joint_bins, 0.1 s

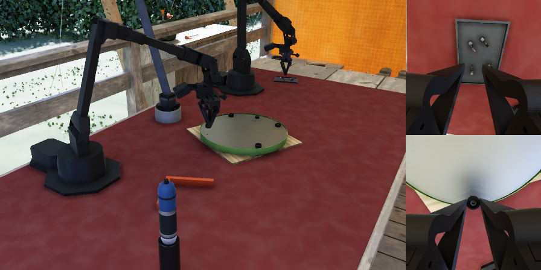R joints 65 17 96 0 66 15, 240 -89 73, 0 0 -100, 76 -65 0, 19. L joints -66 -3 132 0 52 -46, 173 723 40, 0 0 -100, 33 -94 0, 26. Camera 879 -1085 589, -50 75 -43, 83 55 0

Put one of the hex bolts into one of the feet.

128 129 129 128 127 128 68 128 128 128 128 128 128 102
